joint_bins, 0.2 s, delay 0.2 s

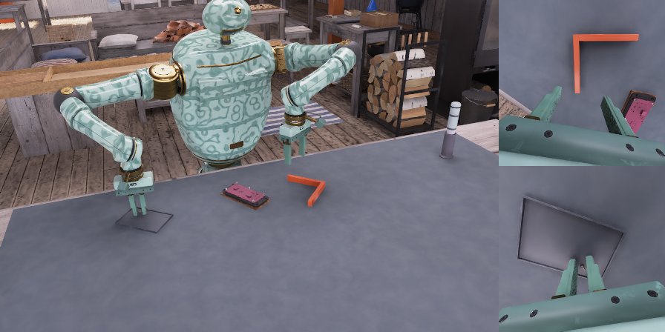R joints 81 93 -87 119 -124 85 22, 379 -455 776, 1 0 -100, -32 -95 0, 16. L joints 117 20 -107 103 -107 90 73, 485 53 864, -1 0 -100, 34 -94 0, 68. Torso joints 206. Base. Camera 1531 -666 1503, -78 41 -47, 49 87 -5

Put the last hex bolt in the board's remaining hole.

129 128 130 128 128 131 126 37 128 128 128 128 128 128 128 158 128 128 128 128
